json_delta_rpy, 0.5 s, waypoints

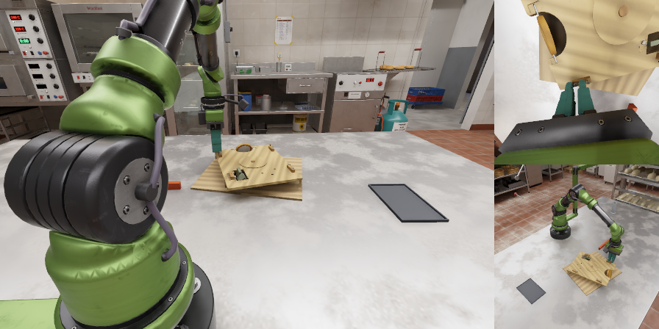R 500 -46 60, 0 0 -100, -99 -13 0, 11. Camera -174 -122 314, 90 -2 -43, -3 -100 -1

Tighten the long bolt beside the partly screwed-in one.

{"arm": {"position": {"x": -2.1, "y": -1.9, "z": 0.0}, "rotation": {"roll": 0.0, "pitch": 0.0, "yaw": 30.1}, "grip": 0.13}}
